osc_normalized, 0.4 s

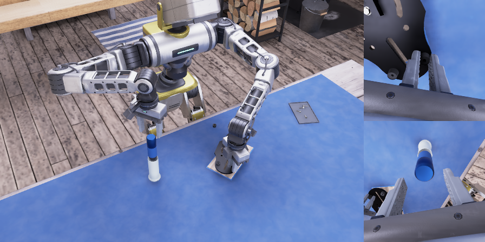R 361 -277 1013, 0 0 -100, -82 -57 0, 58. L 501 -9 814, 0 0 -100, 100 -5 0, 15. Base. Camera 1171 -601 1854, -65 36 -68, 48 88 0

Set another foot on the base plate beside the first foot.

[0.000, 0.000, 0.000, 0.000, 0.000, 0.000, -0.06, 0.000, 0.001, -0.005, 0.000, 0.000, 0.000, 0.47, 0.000, 0.000, 0.000]
